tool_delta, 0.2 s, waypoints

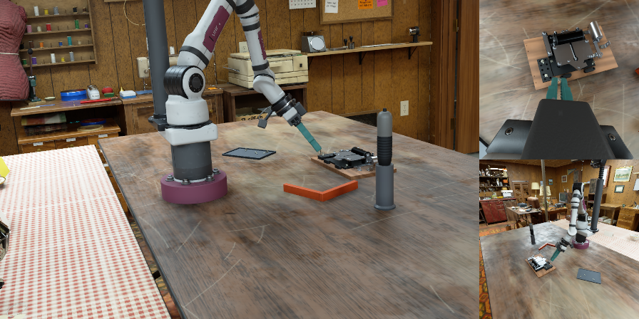R 197 394 1628, 58 81 -5, -3 -5 -100, 6. Camera 450, -2 25 97, 100 7 0

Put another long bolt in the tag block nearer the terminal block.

R503507508500503508497
